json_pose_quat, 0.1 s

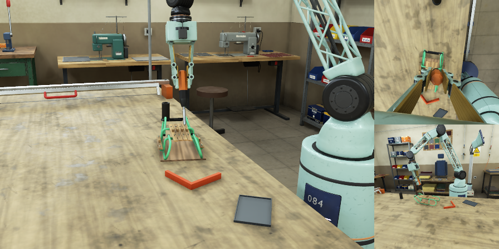R 177 -628 242, 12 20 -97, -83 56 1, 33. Base. Camera 1208 527 547, -64 -70 -30, -74 67 1
{"arm": {"position": [0.177, -0.628, 0.242], "rotation": [0.100, -0.467, 0.877, 0.059], "gripper": 0.033}, "base": [0.000, 0.000, 0.000]}

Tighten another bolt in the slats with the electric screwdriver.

{"arm": {"position": [0.178, -0.627, 0.243], "rotation": [0.101, -0.467, 0.877, 0.059], "gripper": 0.000}}
